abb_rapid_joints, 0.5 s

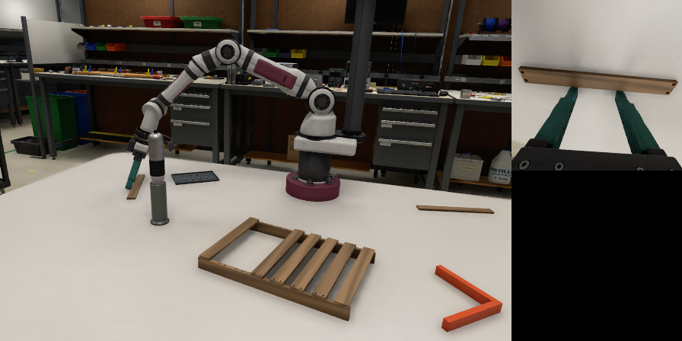R joints 74 59 75 0 30 -23, 172 -551 17, 15 -32 -94, 90 43 0, 56. Camera 1126 136 428, -91 -27 -31, -29 96 3
MoveAbsJ [74.0,58.9,75.3,-0.2,29.9,-22.8], vmax, fine, tool0;
g_MoveTo 56.2;

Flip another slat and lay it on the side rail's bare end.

MoveAbsJ [74.2,56.4,81.0,1.5,26.8,-23.1], vmax, fine, tool0;
